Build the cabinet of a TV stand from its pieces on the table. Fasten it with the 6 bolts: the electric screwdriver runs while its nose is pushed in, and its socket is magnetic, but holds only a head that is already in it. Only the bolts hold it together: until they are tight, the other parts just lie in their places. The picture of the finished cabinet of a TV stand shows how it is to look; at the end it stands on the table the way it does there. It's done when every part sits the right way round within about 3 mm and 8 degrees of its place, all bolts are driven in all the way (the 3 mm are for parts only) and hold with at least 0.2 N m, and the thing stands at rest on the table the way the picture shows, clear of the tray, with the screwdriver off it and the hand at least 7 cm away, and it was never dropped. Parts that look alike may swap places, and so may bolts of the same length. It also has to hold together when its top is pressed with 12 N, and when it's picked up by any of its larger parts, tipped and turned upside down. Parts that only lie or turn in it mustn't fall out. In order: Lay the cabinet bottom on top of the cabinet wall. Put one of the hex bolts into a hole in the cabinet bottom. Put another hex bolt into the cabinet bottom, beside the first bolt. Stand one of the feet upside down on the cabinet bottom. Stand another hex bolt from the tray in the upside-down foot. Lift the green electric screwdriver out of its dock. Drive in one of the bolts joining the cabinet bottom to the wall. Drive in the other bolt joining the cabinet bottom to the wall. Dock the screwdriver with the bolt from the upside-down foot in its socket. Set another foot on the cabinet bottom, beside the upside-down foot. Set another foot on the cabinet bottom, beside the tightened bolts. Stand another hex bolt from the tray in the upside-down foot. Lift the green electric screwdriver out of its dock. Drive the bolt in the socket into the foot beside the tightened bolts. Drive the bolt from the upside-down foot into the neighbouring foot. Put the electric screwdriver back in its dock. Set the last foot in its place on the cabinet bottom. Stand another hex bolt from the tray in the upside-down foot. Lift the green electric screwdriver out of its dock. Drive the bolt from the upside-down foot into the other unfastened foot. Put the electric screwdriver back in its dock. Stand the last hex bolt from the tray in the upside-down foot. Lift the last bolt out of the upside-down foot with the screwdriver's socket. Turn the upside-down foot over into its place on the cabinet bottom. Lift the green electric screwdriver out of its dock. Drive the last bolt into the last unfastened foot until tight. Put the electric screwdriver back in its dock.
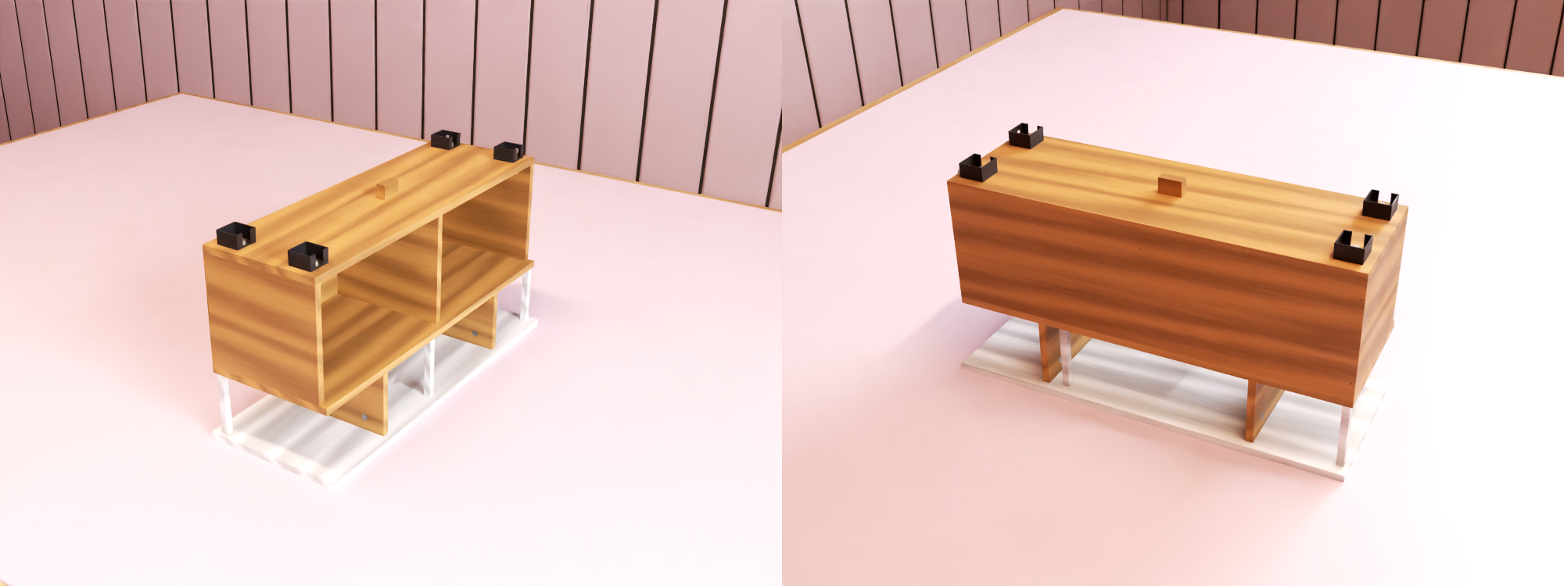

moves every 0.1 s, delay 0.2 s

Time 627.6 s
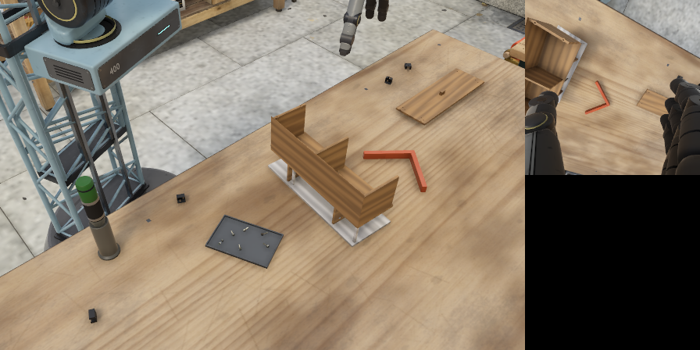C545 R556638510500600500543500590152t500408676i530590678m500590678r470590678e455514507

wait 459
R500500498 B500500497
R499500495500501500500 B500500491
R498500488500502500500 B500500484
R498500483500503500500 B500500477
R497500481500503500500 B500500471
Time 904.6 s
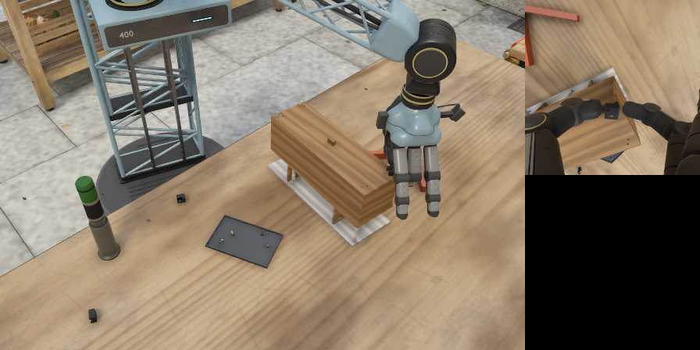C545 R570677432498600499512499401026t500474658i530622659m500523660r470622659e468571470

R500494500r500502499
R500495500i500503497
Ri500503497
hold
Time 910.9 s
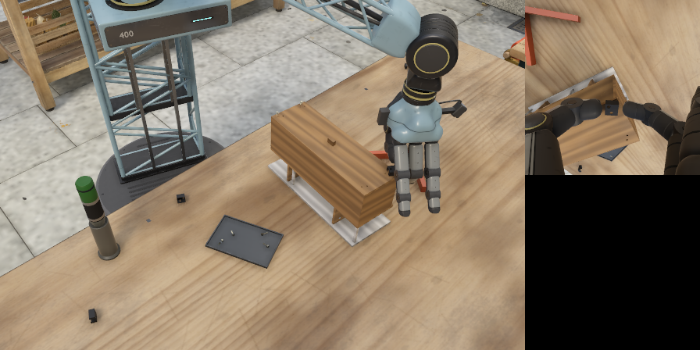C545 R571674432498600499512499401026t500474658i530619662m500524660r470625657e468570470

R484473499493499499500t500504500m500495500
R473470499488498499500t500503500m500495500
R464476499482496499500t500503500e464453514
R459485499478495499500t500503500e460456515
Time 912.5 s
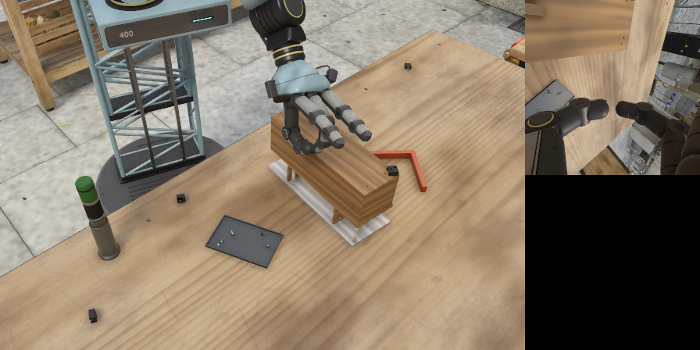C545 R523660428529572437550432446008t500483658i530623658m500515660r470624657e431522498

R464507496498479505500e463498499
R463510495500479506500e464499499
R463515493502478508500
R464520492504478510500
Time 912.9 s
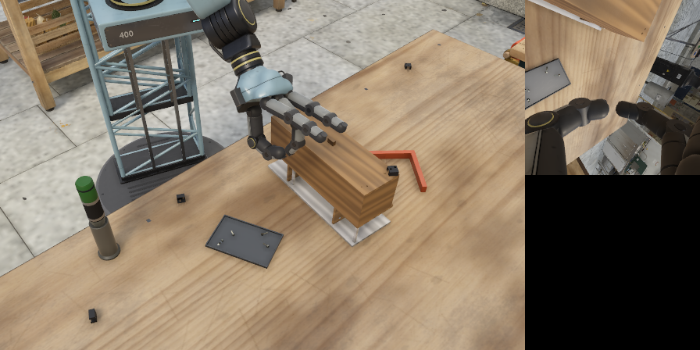C545 R509662427542570443566433466008t500483658i530624657m500515660r470624657e416521497

R468524492507478513500
R474529494509479515500
R480531494510481516500
R486531495510485516500e534509489
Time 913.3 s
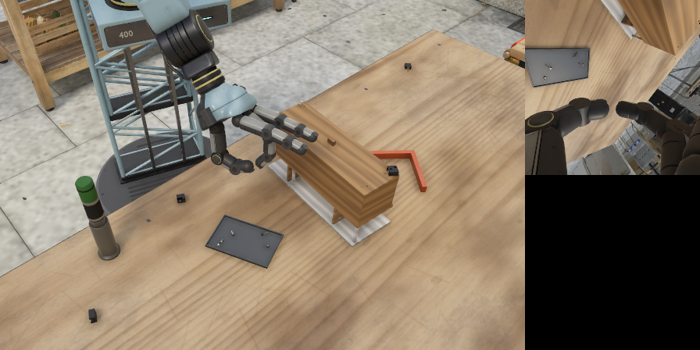C545 R495671425545581462583446486008t500483658i530625657m500515660r470625657e409524494

R491529496510487516500
R493531496510488518500e542516484
R495534495511489520500
R495539496510491520500
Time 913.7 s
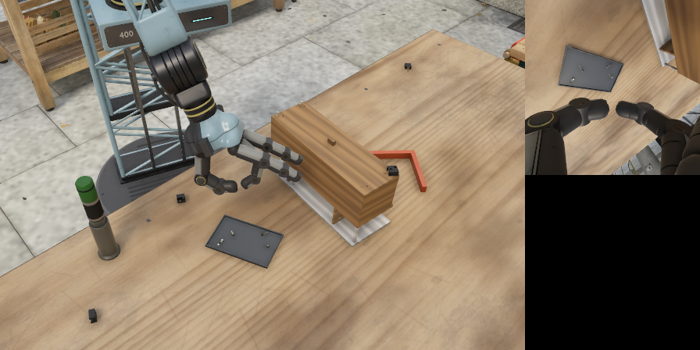C545 R489683424535592481593464499008t500483658i530625657m500515660r470625657e418528490

R496541498509493519500
R496538498506495514500
R498533498504497509500
R499526499502499505500
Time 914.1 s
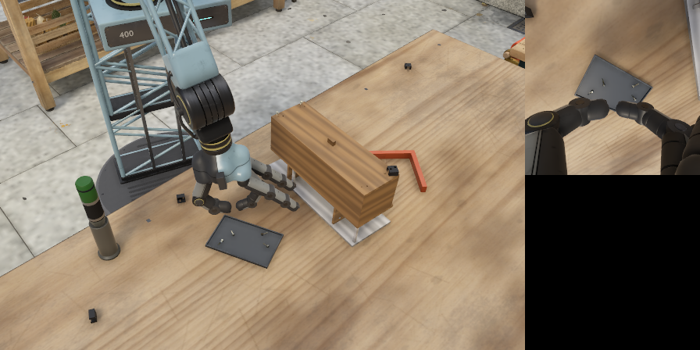C545 R485700423509600500599491510008t500483658i530625657m500515660r470625657e440541479

R500520500
R501510500
hold
R500500500
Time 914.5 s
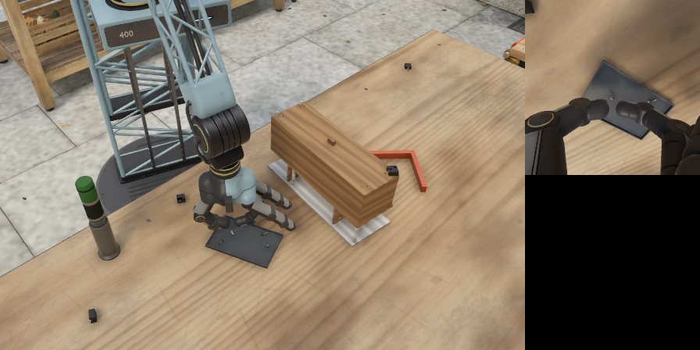C545 R485710423503600503599497511008t500483658i530625657m500515660r470625657e445546476

hold
hold
hold
hold
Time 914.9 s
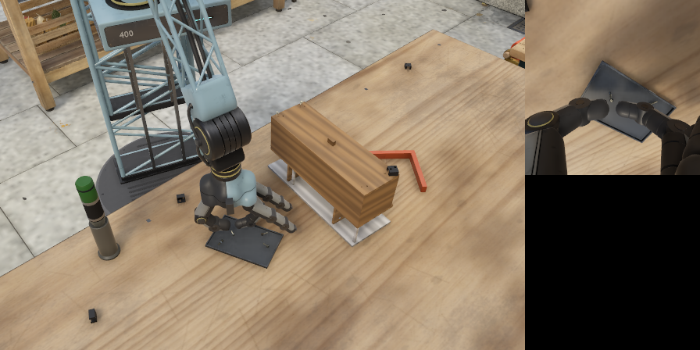C545 R485711423503600503599497511008t500483658i530625657m500515660r470625657e445547476

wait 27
R500500500500499500500
R500502500
R501504500499498500500
R501505499499497500500
R501506499499496501500
R500506499
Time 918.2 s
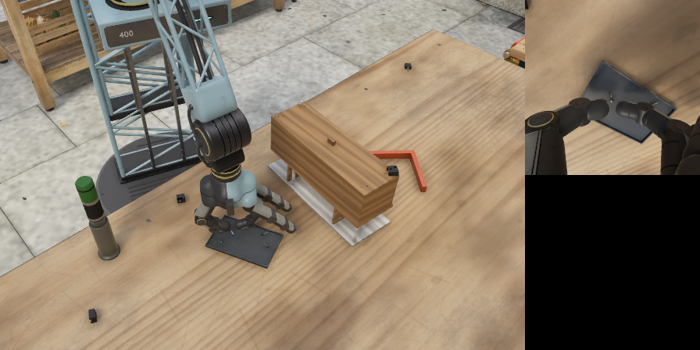C545 R485712423502600502599497513008t500483658i530625657m500515660r470625657e446548475

R501506500
R500505500
R500505500
R500505500
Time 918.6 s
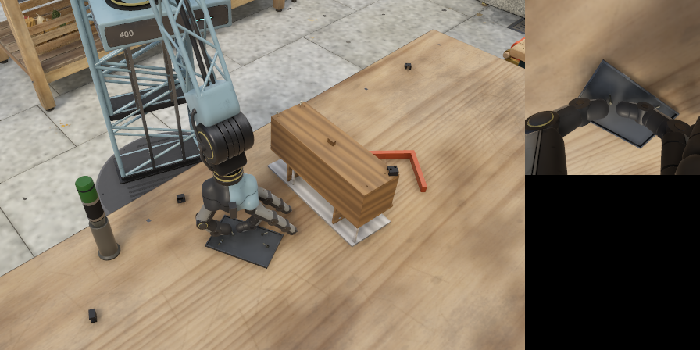C545 R485714422502600502599498516008t500483658i530625657m500515660r470625657e447549474

R500505500
R500504500
R500503501
R500502501
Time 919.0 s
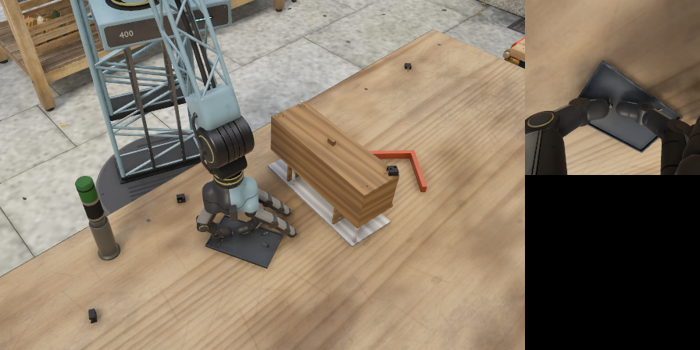C545 R485716422501600502599498516008t500483658i530625657m500515660r470625657e447551473

hold
Rm500499500
R500500500t500504500m500496500
Rm500495500
Rt500504500m500495500
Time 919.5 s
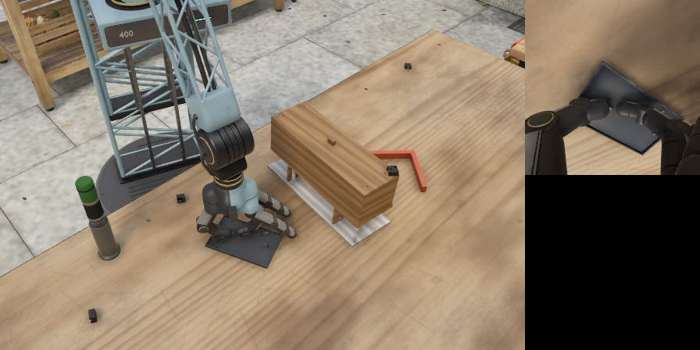C545 R485717422501600501599498516007t500484657i530625657m500514660r470625657e448551473

Rt500504500m500495500
Rt500499500m500499499
Rt500500499i500496503m500498498r500496504
R500499500i500494505r500495504
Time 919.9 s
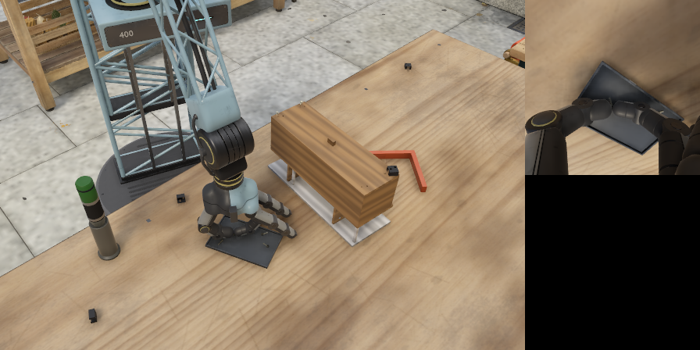C545 R485717422502600502599498516000t500487658i530625657m500510661r470625657e447551473

R500497500t500502499i500493506m500497499r500494505
R500494500i500494505m500498500r500493506
R499492500i500494504r500494504
R499492500i500496503r500495504
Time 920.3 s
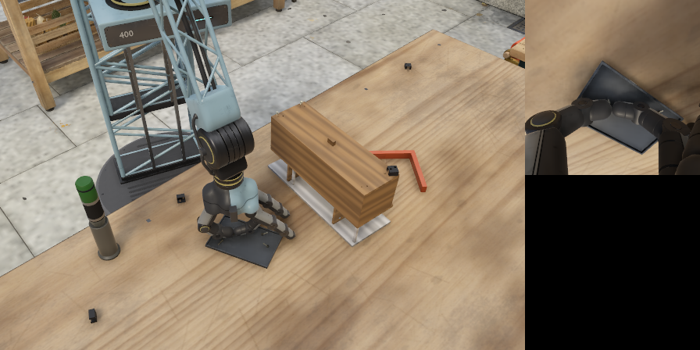C545 R485716422502600502599498516000t500487657i530619662m500509659r470619661e447550474

Ri500497502
Rr500499501
hold
hold
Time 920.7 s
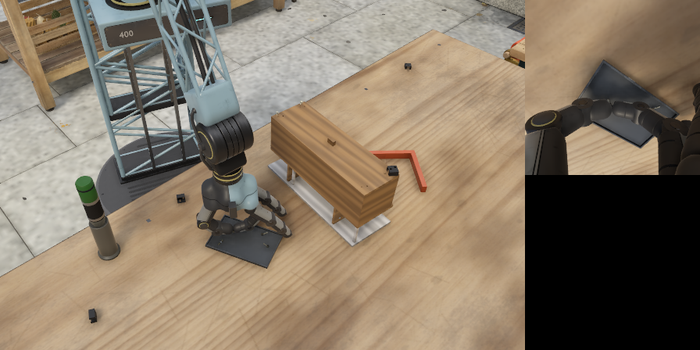C545 R485714423502600502599498516000t500487657i530614666m500509660r470614665e447549475

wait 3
R500499500
R500493500
R501484500500501500500
R502472501500504500500
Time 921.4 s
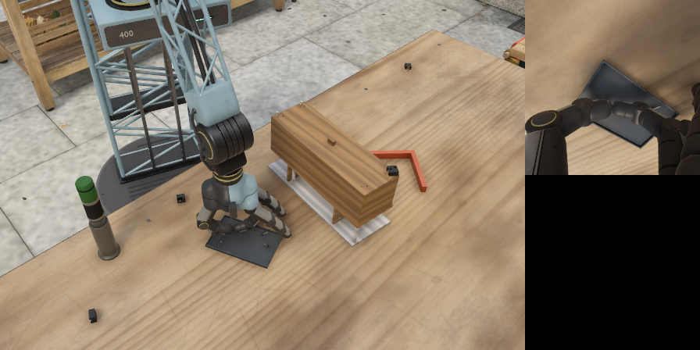C545 R485713422501600502599498516000t500487657i530613666m500509660r470614666e446548475

R505463501500508500500
R508458502500514500500
R510457502500518500500
R512458502500521500500
